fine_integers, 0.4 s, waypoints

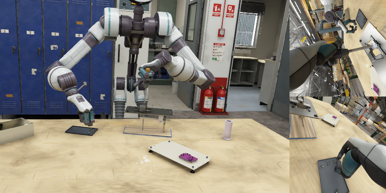R 669 -336 46, -6 11 -99, 85 52 0, 0, tips 24 46 133, 27 71 135, 9 55 93. L 673 -16 286, 91 3 -41, -6 99 -8, 0, tips 85 -118 98, 31 -40 85, 7 -42 73. Base. Camera 1966 -312 532, -95 20 -24, 19 98 6
66878,-33631,4618,-14838,-26423,-985,0,2416,4559,13305,2705,7097,13520,884,5458,9263,67298,-1613,28569,-1168,19884,-402,0,8477,-11778,9761,3138,-4030,8474,718,-4155,7298,0,0,0

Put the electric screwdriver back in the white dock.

66880,-33657,4587,-14838,-26426,-986,0,2378,4556,13320,2692,7035,13496,883,5464,9196,67101,-1575,28969,-1218,19927,-472,0,8325,-11806,9847,3093,-4203,8003,748,-4703,6980,5,0,0
